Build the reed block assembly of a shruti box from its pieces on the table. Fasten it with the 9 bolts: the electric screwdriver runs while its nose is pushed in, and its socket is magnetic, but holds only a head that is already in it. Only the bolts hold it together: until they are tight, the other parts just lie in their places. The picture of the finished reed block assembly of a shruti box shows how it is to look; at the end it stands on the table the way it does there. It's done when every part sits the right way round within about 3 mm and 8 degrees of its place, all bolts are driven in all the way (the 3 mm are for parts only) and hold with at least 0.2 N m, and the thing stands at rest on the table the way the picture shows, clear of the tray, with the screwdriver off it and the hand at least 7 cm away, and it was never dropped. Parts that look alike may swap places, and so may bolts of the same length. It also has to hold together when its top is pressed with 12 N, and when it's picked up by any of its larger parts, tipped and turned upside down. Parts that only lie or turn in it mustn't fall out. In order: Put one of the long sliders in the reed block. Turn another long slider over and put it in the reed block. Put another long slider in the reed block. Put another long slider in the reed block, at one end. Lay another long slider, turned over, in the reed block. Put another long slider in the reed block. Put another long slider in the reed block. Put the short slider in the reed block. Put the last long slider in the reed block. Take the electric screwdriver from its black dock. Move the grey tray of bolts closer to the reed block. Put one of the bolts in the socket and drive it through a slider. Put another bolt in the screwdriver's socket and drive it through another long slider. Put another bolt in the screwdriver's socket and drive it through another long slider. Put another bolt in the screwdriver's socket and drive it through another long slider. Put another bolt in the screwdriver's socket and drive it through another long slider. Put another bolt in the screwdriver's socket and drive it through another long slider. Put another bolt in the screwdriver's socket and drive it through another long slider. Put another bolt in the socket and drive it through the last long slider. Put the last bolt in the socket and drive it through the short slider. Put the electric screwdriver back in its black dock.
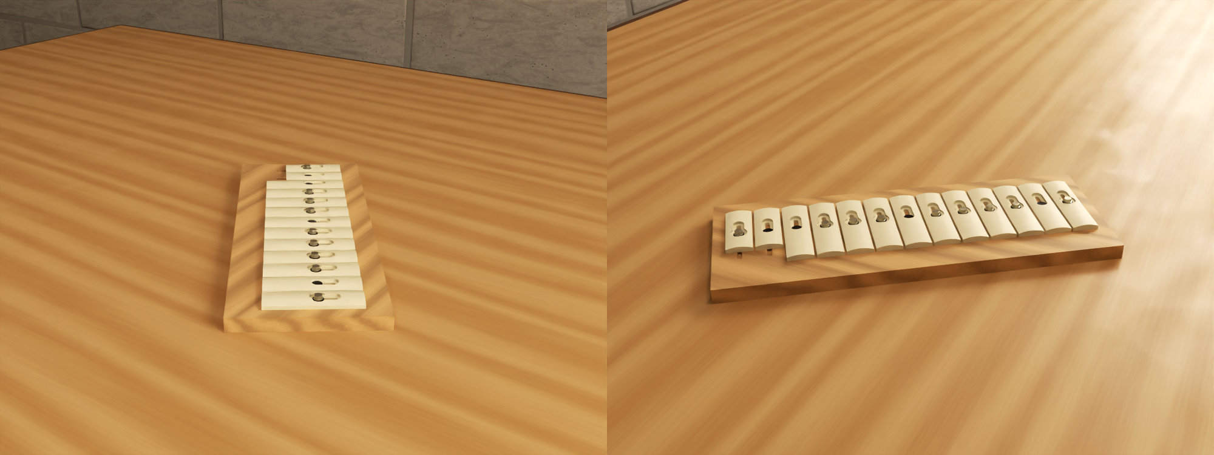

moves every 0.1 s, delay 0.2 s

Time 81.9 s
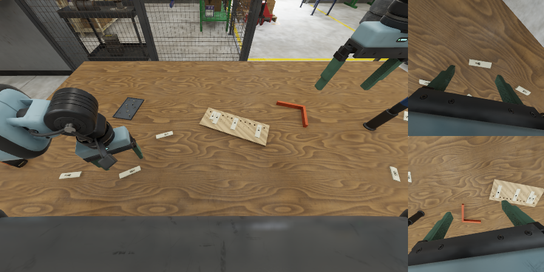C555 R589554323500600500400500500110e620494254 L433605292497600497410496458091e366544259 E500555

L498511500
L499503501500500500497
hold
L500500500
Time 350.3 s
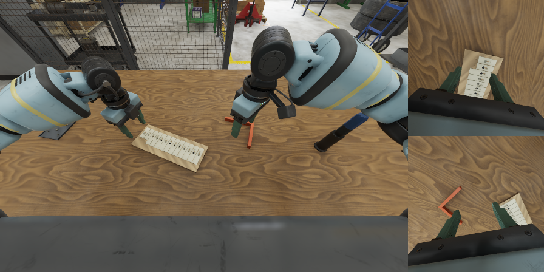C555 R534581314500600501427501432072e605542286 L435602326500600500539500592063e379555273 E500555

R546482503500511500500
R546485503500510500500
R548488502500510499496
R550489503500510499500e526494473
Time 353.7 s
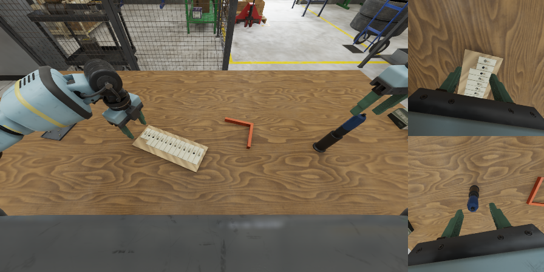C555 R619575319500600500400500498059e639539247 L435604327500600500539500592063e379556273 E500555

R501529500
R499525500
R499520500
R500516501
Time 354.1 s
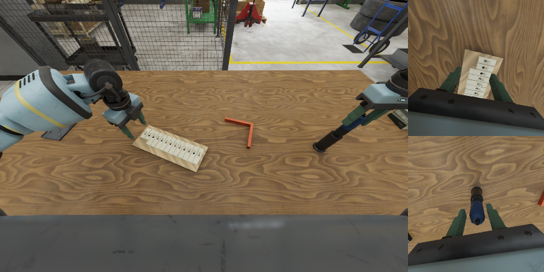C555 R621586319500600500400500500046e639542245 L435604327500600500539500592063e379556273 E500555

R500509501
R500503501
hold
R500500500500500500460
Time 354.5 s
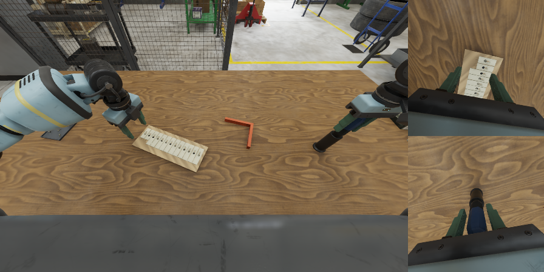C555 R621593319500600500400500500046e639544245 L435604327500600500539500592063e379556273 E500555

R500500500500500500460
R500500500500500500460
R500500500500500499469
hold
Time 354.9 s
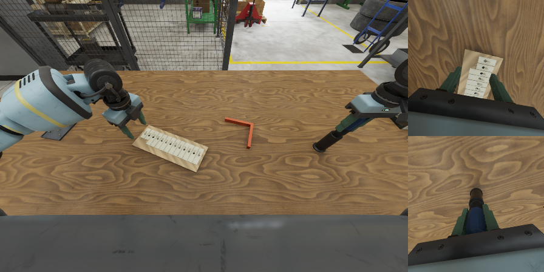C555 R620593319500600500400500500029e639544245 L435604327500600500539500592063e379556273 E500555

hold
hold
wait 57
R501497500 L497500502500503500506
R501484499 L484498507500512500500
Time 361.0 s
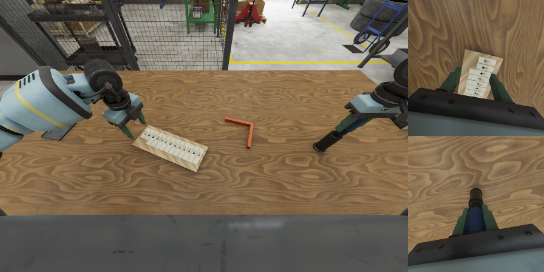C555 R620593319500600500400500500029e639544245 L435604327500600500539500592063e379556273 E500555

R500469499 L469497512500521500514
R499463500 L458497515500527499500
R500463501e498489505 L452499516500532500510
R500464501 L450502517500534500500
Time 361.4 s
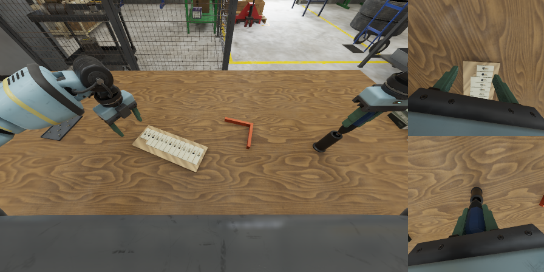C555 R620582319501600500400501500029e639542246 L423603332500600500564500577078e375554270 E500555

R498465501 L451505517500534500509
R493466501 L451509518500534500500
R487467501500499500500 L452511519501534500508
R478469500500494500500e494488512 L452514519501534500500
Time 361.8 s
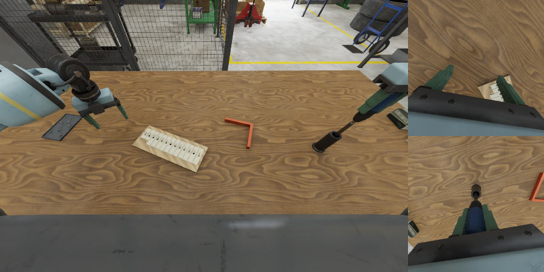C555 R619567320501600500400501500029e638538249 L401605340501600500593499536097e372552267 E500555

R468474498500488500500e494483510 L456515518501531501505
R458480498500485500500e493482511 L464513515501525501500
R451485498500485501500e490481514 L473510510500519501500e506503507
R449488499499485501500e488479516 L486507505500511501500
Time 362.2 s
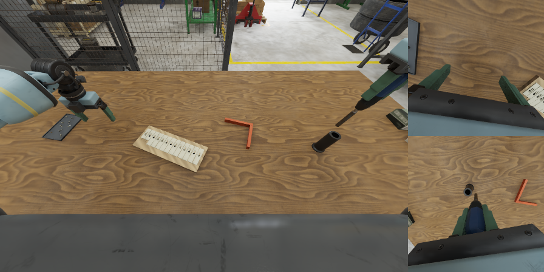C555 R606557320501600500401501484029e635533255 L382613348501600501600499491110e375553270 E500555

R449486499500484500500e484478518 Le499503501
R447486501501484500500e481475519
R449491501499485500500
R449488502500485501500e477484523
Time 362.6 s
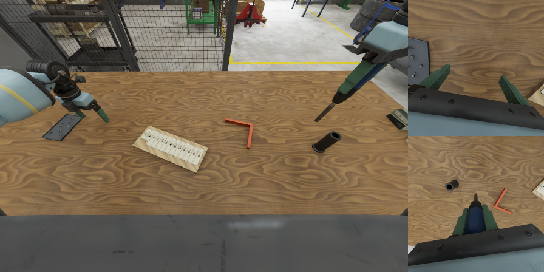C555 R586551319501600500407501464029e630523260 L378612348500600500598500481110e376552271 E500555

R451493501500485501500
R451493501500484500500e473484521
R451495502500484500500e471482520
R449495502500484500500
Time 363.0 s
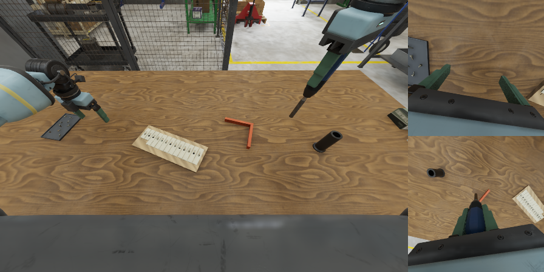C555 R563547319500600500418500443029e620517270 L378612349500600501598500481110e376552271 E500555

R448497501500484500500e466490521
R448500498500485500500
R448499496501485501500
R449501496500485501500e464495516
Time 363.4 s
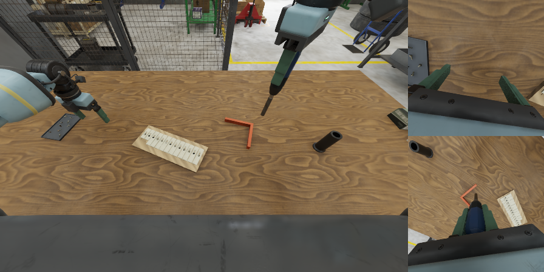C555 R540546320501600500434501425029e605510280 L378612348500600501598500481110e376552271 E500555

R450505497500484500500
R449506499500484500500
R448506500500485501500
R449505501501485500500e456500509
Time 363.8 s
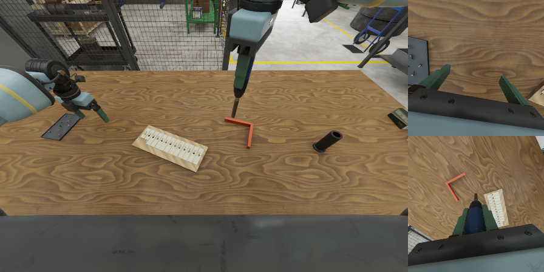C555 R515547319501600500457500410029e584509289 L378612349500600501598500481110e376552271 E500555

R451505501501485500500
R460503500500488500500
R470502500500491501500
R485500501
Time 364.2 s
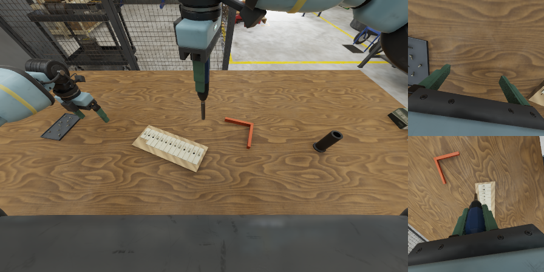C555 R496549319501600500475500403029e569509292 L378612349500600501598500481110e376552271 E500555

hold
R501499500500500500500
hold
hold
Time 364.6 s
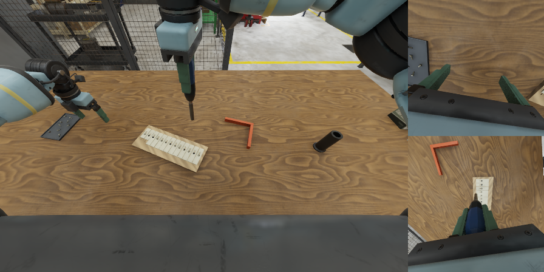C555 R490550319500600500481500402029e561510293 L378612349500600501598500481110e376552271 E500555

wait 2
B500502500
B500507500
B500513500
B501519500
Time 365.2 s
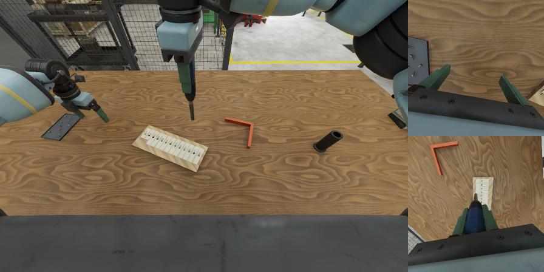C555 R490550319500600500481500402029e561510293 L378612348500600501598500481110e376552271 E500555

B501524500
B501528500
B500531500
B500533501
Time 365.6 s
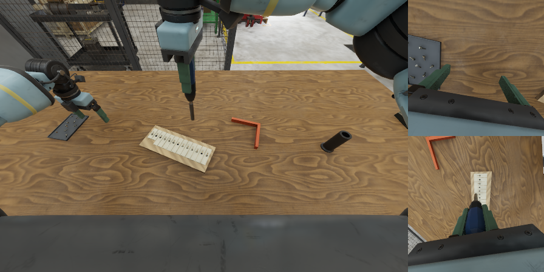C555 R490550319500600500481500402029e562510293 L378612348500600501598500481110e377552271 E500555

B501534501
B501534500
B501533500
B501531500
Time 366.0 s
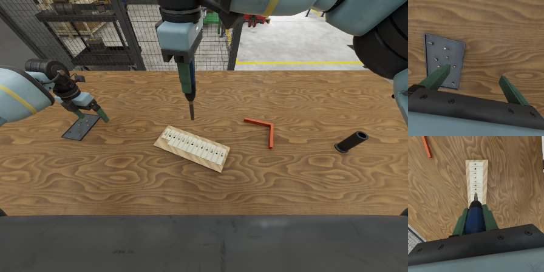C555 R490550319500600500481500402029e563510293 L378612349500600501598500481110e378552271 E500555

B501528500
B501523500
B500518500
B500512500
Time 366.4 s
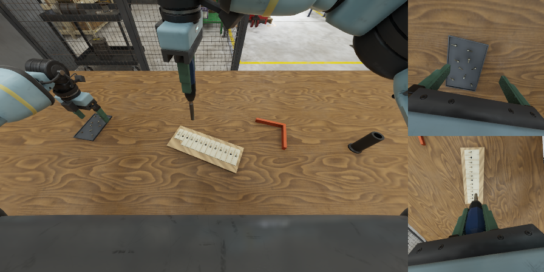C555 R490550319500600500481500402029e562510293 L378612349500600501598500481110e377552271 E500555

B500506500
hold
hold
hold
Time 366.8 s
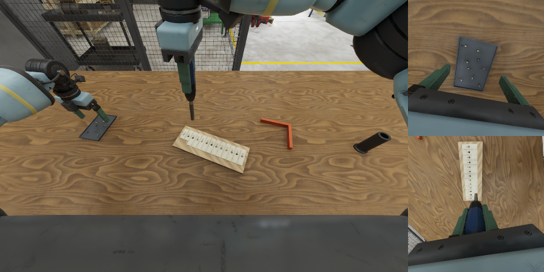C555 R490550319500600500481500402029e561510293 L378612349500600501598500481110e376552271 E500555

hold
hold
hold
hold
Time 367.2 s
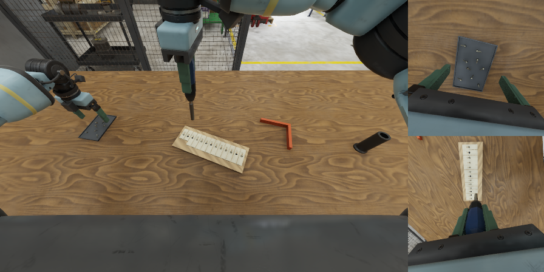C555 R490550319500600500481500402029e561510293 L378612349500600501598500481110e376552271 E500555

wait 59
L498505499
L495515496
L494521495
L494519497
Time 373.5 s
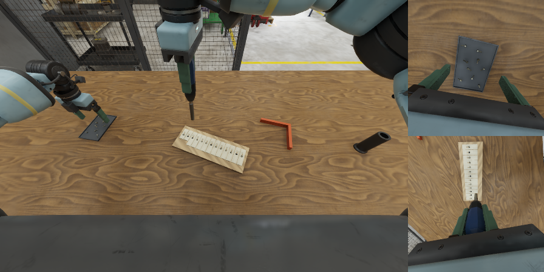C555 R490550319500600500481500402029e561510293 L378614348500600501598500481110e376553271 E500555

L496514499
L499512499
L500509500
hold
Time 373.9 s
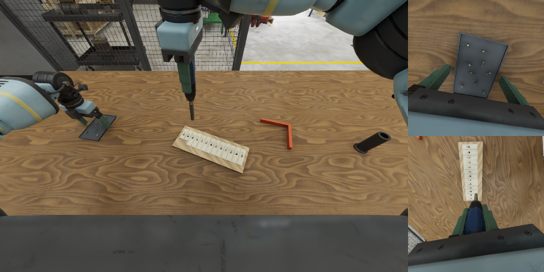C555 R490550319500600500481500402029e561510293 L376621347500600501598500481110e376556270 E500555

hold
L501500500500499500480
hold
hold
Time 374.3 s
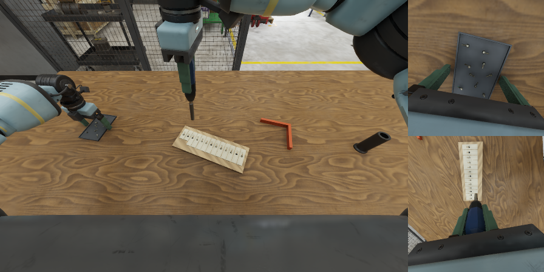C555 R490550319500600500481500402029e561510293 L376623347500600501598500482106e376557270 E500555

hold
hold
L499500500500500500492
hold
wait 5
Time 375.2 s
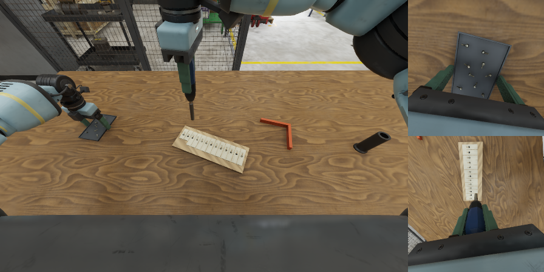C555 R490550319500600500481500402029e561510293 L376623347500600501598500482096e376557270 E500555

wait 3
L500492499
L502478497
L508466494
L517462488
L528470481
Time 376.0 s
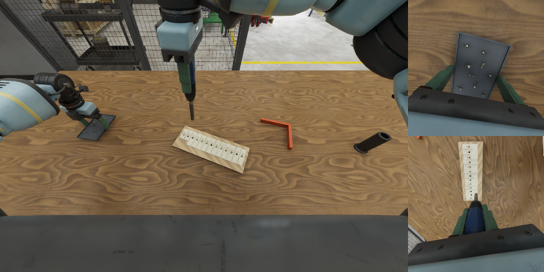C555 R490550319500600500481500402029e561510293 L376620346500600500598500482096e375555269 E500555

L537481473
L543492468
L545497467
L545501468
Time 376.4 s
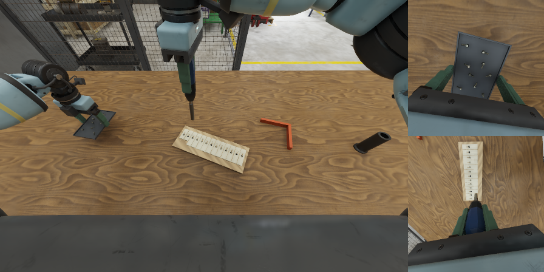C555 R490550319500600500481500402029e561510293 L390608336500600501598500482096e367552260 E500555

L543505467
L540508469
L535510472e500504498
L526511479
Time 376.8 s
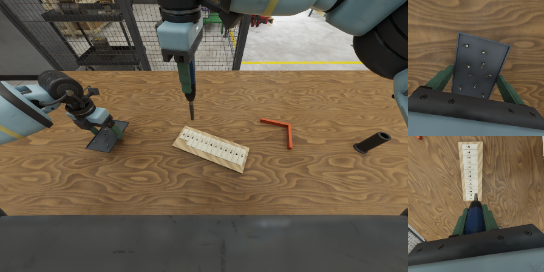C555 R490550319500600500481500402029e561510293 L406610324500600501598500482096e366553257 E500555

L516511487
L508512493
L504511496
L502510498
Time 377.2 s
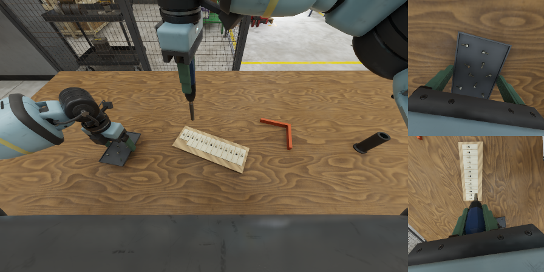C555 R490550319500600500481500402029e561510293 L418617314500600500598500482096e366557257 E500555

L501509499
L500507500
L500502500
hold
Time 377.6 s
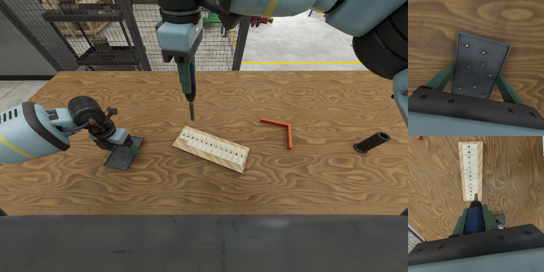C555 R490550319500600500481500402029e561510293 L419623313500600500598500482096e367559257 E500555

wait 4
L500500500500500500514
hold
hold
hold
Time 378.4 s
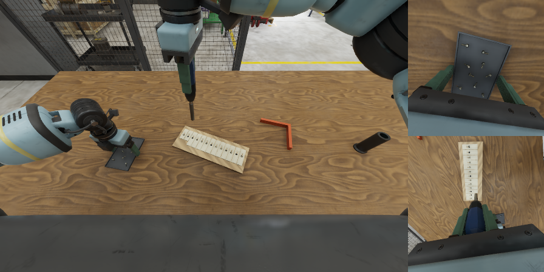C555 R490550319500600500481500402029e561510293 L419623314500600500598500482103e367559257 E500555

hold
hold
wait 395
R508499500500501500500 L502493500
R522499500500503500500 L504483500500500500482
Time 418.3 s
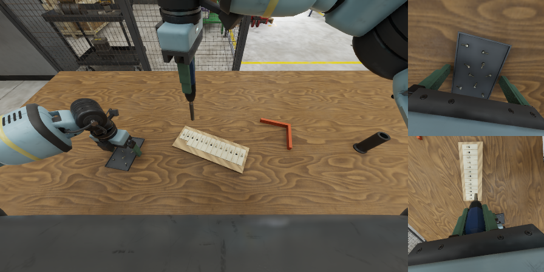C555 R490550319500600500481500402029e561510293 L419623314500600500598500482110e367559257 E500555

R534500500500504500500 L509480500500505500500
R541500499500505500500 L514484500500513500470
R538500499500505500500 L519491501500518500500e507496512
R531500499499504500500 L523496500500520500472
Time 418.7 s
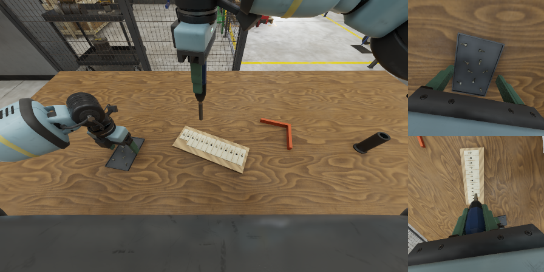C555 R498550319500600501477501403029e569511293 L421618314500600500598500479092e367557258 E500555

R519500499 L526497499500522500500
R507500500500501500500 L527497498500522500472
R501499500 L527497498500522499500
L527498499500522499477
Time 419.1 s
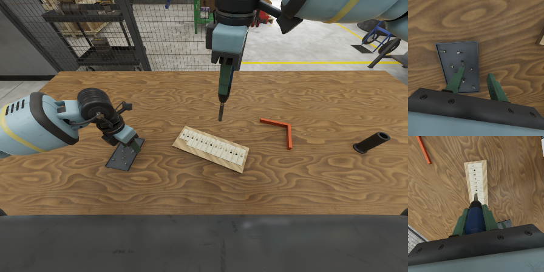C555 R512551319500600500472500404029e582513291 L430615313500600500587500451050e371557264 E500555

L526499499500521500500
L524499499500519500500
L516499499500513500500
hold
